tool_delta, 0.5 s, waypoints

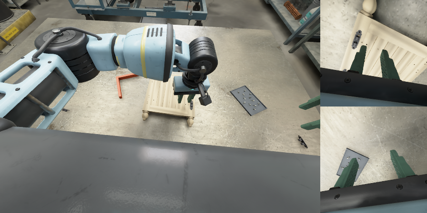R 465 335 140, 0 100 0, -43 0 -90, 66. L 100 407 242, -1 100 0, -100 -1 -6, 30. Base. Head 5 63. Camera 1247, 0 89 46, 100 0 0

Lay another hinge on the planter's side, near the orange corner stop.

R500500500500500500500 L494608504499501438508
